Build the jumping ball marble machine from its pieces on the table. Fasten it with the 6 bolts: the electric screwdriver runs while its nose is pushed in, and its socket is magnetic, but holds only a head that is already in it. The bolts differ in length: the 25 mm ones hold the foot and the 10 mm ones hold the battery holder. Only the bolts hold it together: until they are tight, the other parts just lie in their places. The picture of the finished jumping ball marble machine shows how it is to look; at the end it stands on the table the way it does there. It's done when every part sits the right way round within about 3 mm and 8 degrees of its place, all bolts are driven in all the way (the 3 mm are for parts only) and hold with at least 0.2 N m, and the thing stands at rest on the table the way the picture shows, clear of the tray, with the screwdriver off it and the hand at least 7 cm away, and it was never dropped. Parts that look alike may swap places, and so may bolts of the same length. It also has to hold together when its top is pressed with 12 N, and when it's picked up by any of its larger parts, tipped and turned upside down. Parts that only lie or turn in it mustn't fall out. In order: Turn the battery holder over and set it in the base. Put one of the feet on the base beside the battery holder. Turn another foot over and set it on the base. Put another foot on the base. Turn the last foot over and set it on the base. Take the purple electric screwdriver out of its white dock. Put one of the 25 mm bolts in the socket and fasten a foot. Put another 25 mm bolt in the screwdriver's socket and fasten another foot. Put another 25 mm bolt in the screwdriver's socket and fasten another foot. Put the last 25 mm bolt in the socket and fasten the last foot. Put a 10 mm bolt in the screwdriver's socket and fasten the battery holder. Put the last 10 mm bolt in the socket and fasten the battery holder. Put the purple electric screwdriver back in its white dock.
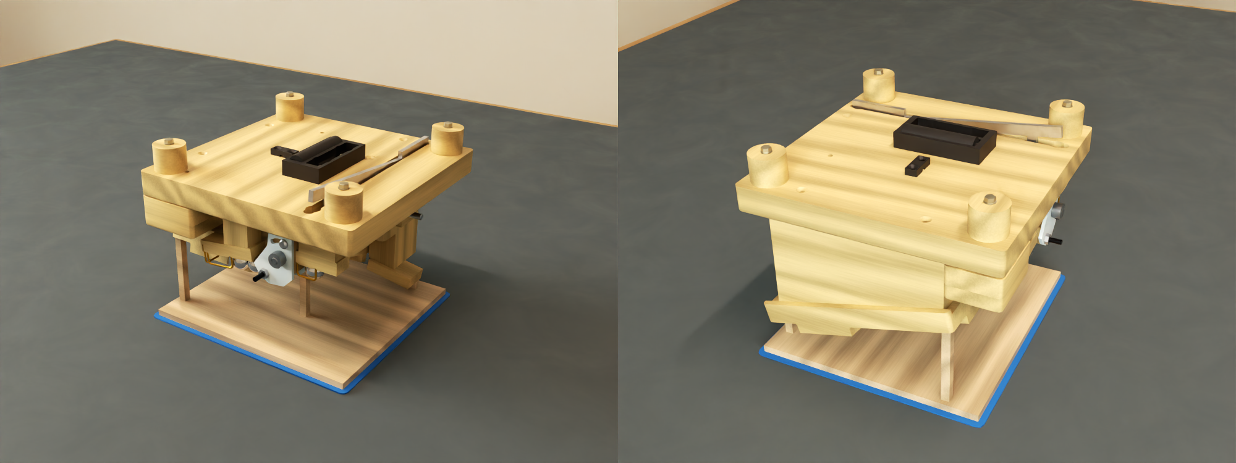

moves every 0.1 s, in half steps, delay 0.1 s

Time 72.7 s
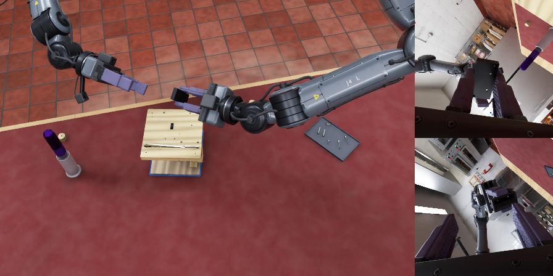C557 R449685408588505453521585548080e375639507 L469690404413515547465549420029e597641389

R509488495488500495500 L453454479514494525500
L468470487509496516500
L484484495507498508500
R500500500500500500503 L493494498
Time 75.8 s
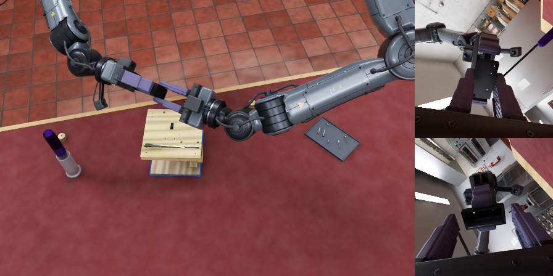C557 R461684403588500453523587543078e378644501 L461683401411499545461550423029e592646390

R500500500500500500460
R500500500500500500460
R500500500500500500460
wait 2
R500500500500500500460
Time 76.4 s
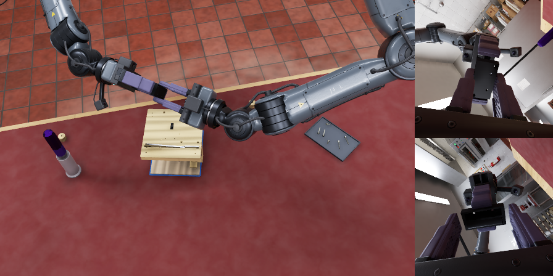C557 R461684403588500453523587544058e378644501 L461683401411498545461550423029e592646390

R500500500500500500490
R500500500500500500490
R500500500500500500490
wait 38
L500500500500500500516
hold
hold
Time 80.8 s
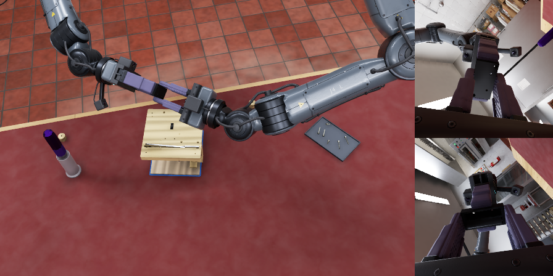C557 R461684403588500453523587544059e378644501 L461683401411498545461550423036e592646390

hold
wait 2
L502500499
L507498496
L515498493
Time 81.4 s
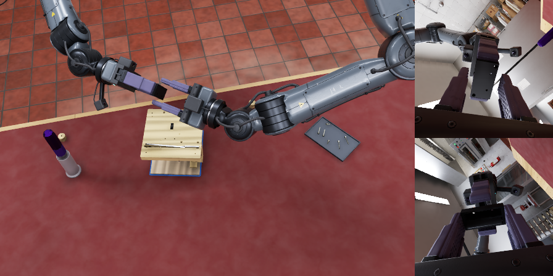C557 R461684403588501453523587544059e378644501 L462682400411499545461550423045e592646390

L527500487
L539502485498500501500
R494500502 L556510490494500496500
R489504504501500504500 L566520502491500492500
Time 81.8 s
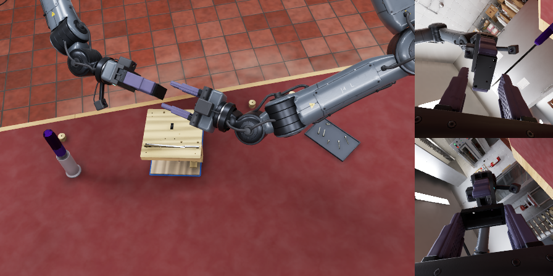C557 R460684403588500453523587543059e378644501 L470683398411501545461549422045e599642391

R487514506500500513500 L571534519486500488500
R488524508497500524500 L573544537480502483500
R494536508496498539500 L578550546476502478500
R499548504498494551500 L583552547476504478500
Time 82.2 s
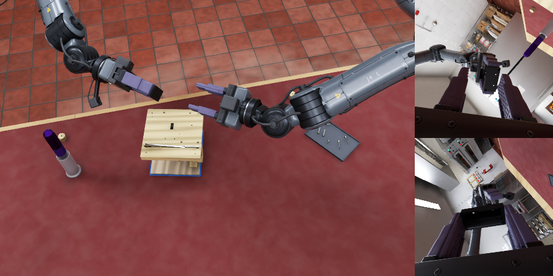C557 R458689404587516453506590542059e376639501 L487692405412518544467542416045e610634394

R505556503498490559500 L585554548476504478500
R509562501498488564500 L584554551475504476503
R508562504498484564500 L581554556475506476500
R505560503501480563500 L578554552476506478500
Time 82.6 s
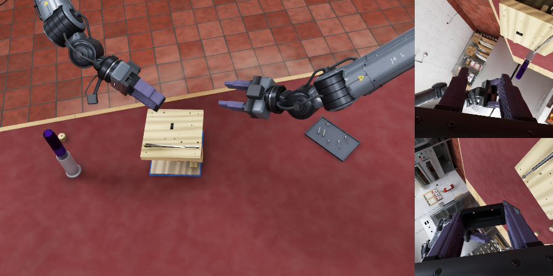C557 R460701405575553460461584539059e374634492 L505704416418540541470531410045e620625400

R505560503503478562500e515480417 L580552552478506478500
R508560504505476561500 L582550551477506476496
R505558503507474561500 L586548550477508476500
R503554501510472558500 L588546549477508476495
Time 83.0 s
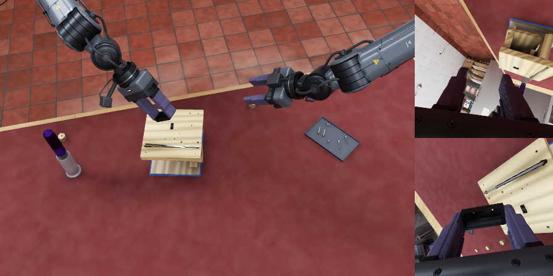C557 R461715405544586476418550529059e380631473 L525717429430563535470519406044e626619405

R503552503512470557500 L584542546478508478505
R504552505515468554500 L581542547480508477500
R502548506516472548500 L581546547479510475500
R502540506516476541500 L583552549479510475500
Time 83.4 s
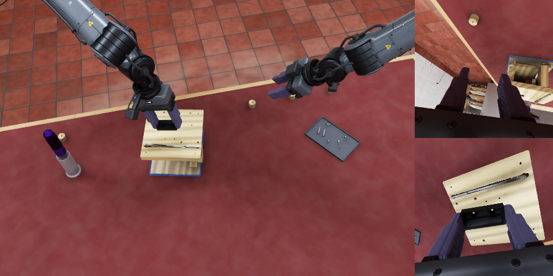C557 R461724405516598491402517514059e396629450 L541726438443577528467510406043e630614409

R502528506514482529500 L584552552479510475500
R503516501510490518500 L584550552481510475500
R501508502505496509500 L580550552481510475500
R501502502501498502500 L579550550481512475500e496528506
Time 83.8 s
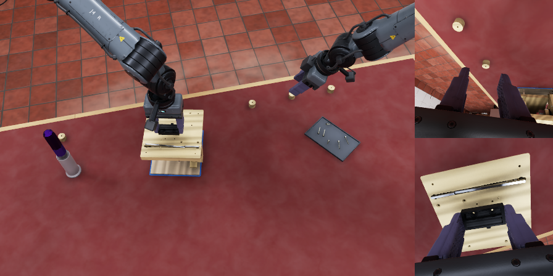C557 R462728406500600499400500505059e407629442 L560737449461590519461503408043e631617412

L582548551483512474500
L584546546481512475503
L586544550483512474500
L579542550485510473500
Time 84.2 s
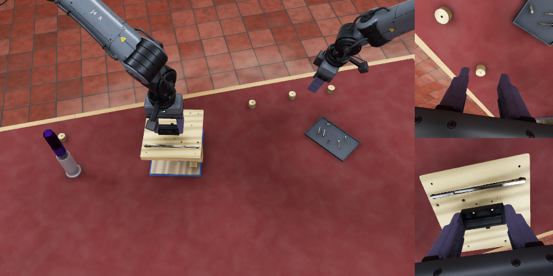C557 R462728406500600499400501504059e407629442 L579748460480598510452499412043e630625414

L572536546486510475500
L562530541487510479496
L548522531491506484500
L529514518495504491500
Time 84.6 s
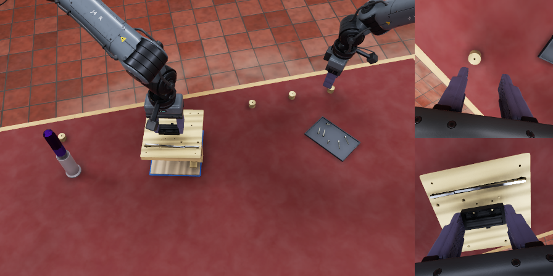C557 R462729406501600499400501505059e407629442 L592755469496600501446499416046e629634420

L513508506498502494506
hold
hold
hold
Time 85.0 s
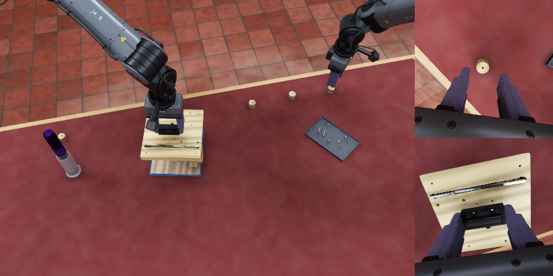C557 R462728406501600499400501505059e407629442 L594756469499600500446500416042e628635420

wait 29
R500506500
R500514500
R499522503
R499526503
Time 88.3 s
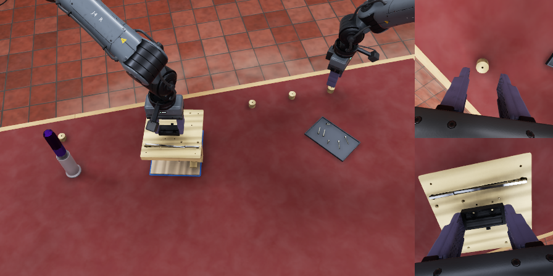C557 R462731406501600499400501505059e408631442 L594756469499600500446500416042e628635420

R498526501502498499500
R498524501
R500518500500500500500
R500512500
